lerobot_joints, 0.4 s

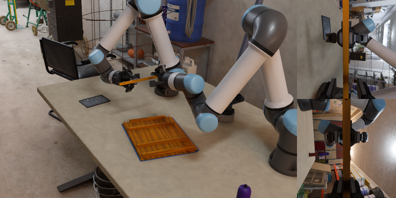R joints -24 22 121 21 29 -119, 427 -205 982, -1 97 26, 0 -26 97, 10. L joints 30 23 126 211 34 66, 352 -136 1002, 0 -97 -26, 0 -26 97, 34. Camera 1157 989 1547, -51 -75 -43, -83 55 4
{"right_j1.pos": -24.4, "right_j2.pos": 22.3, "right_j3.pos": 120.7, "right_j4.pos": 21.0, "right_j5.pos": 28.7, "right_j6.pos": -119.2, "right_grip.pos": 11, "left_j1.pos": 30.1, "left_j2.pos": 23.1, "left_j3.pos": 126.2, "left_j4.pos": 211.0, "left_j5.pos": 33.6, "left_j6.pos": 65.8, "left_grip.pos": 39}

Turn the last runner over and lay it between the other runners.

{"right_j1.pos": -24.4, "right_j2.pos": 22.3, "right_j3.pos": 120.8, "right_j4.pos": 20.9, "right_j5.pos": 28.7, "right_j6.pos": -119.2, "right_grip.pos": 0, "left_j1.pos": 32.6, "left_j2.pos": 27.2, "left_j3.pos": 121.9, "left_j4.pos": 212.9, "left_j5.pos": 35.6, "left_j6.pos": 68.2, "left_grip.pos": 37}
